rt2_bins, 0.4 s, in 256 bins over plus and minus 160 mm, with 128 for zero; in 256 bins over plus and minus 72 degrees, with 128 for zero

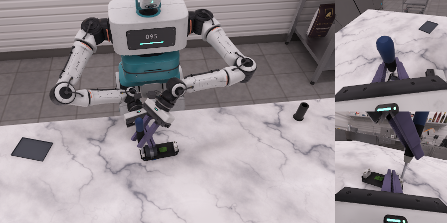R 472 -52 816, 94 25 -22, 26 -97 0, 4. L 506 -107 897, 36 -63 -68, -87 -49 0, 30. Base. Camera 1164 -101 1821, -65 11 -76, 16 99 0

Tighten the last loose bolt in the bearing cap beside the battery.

0 128 128 128 128 128 128 241 125 128 141 128 128 128 255 128 128 128
